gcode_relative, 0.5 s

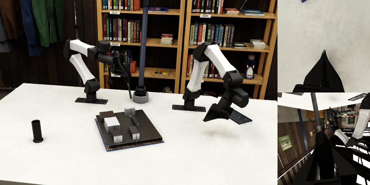R 218 -45 244, 43 90 -13, -90 41 -12, 33. L 345 370 84, 18 -39 -90, -96 14 -25, 1. Camera 1689 208 791, -91 -12 -40, -14 99 2

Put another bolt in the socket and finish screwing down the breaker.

T1 G91 G1 X-3.4 Y25.5 Z20.8 A4.0 B-9.9 C8.0 S22.5
T2 G91 G1 X17.2 Y-108.2 Z12.8 A-7.4 B-1.1 C-14.3 S0.5
